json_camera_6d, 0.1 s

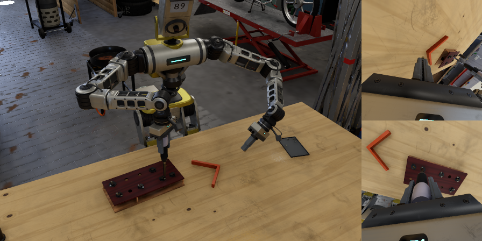R -65 105 1337, 2 84 54, -53 47 -71, 34. L 287 123 1545, -64 76 15, -53 -30 -79, 2. Base. Camera 1794, 0 -84 -55
{"right": {"position": [-0.065, 0.105, 1.337], "rotation": [0.851, 0.266, -0.453, -0.525, 0.466, -0.712], "gripper": 0.034}, "left": {"position": [0.287, 0.123, 1.545], "rotation": [0.553, 0.583, -0.595, -0.534, -0.300, -0.790], "gripper": 0.002}, "base": [0.000, 0.000, 0.000]}

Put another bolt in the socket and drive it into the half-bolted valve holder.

{"right": {"position": [-0.066, 0.094, 1.333], "rotation": [0.832, 0.282, -0.478, -0.555, 0.455, -0.697], "gripper": 0.000}, "left": {"position": [0.260, 0.128, 1.534], "rotation": [0.417, 0.491, -0.765, -0.594, -0.489, -0.638], "gripper": 0.000}, "base": [0.000, 0.000, 0.000]}
